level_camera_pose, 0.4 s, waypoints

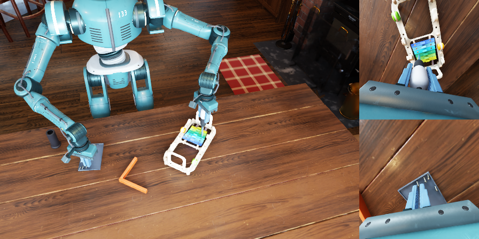R -384 1050 726, -1 100 0, -97 -1 26, 6. L 129 907 885, 1 100 0, -55 0 84, 34. Base. Camera 1074, 2 72 69, 100 -2 0
R404762432499600500403499526006 L532727471501600500445500584034 B500500500

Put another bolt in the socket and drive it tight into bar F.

R404762432499600500403499526000 L532726471501600500445500584000
